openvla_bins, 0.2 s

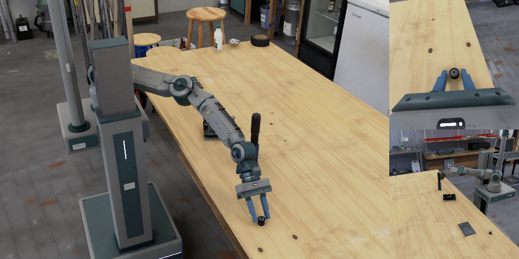R 220 291 1365, 24 95 -19, -95 18 -27, 35. Base. Camera 1006, -1 -84 -54

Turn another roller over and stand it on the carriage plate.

128 128 128 128 128 128 0 128 128 128
